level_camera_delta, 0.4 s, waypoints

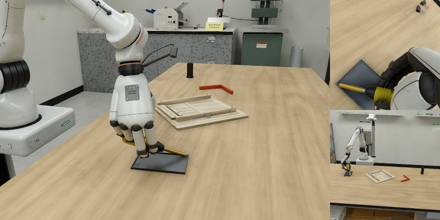R -47 344 684, 10 93 36, 2 36 -93, 25, tips 20 44 176, 33 90 177, 9 90 178, -14 61 79, -32 60 72. Base. Camera 1167, 0 34 94, 100 1 0

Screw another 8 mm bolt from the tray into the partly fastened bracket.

R505499499499496502485t507524493i498489497m499487495r500500500l501500500 B500500500
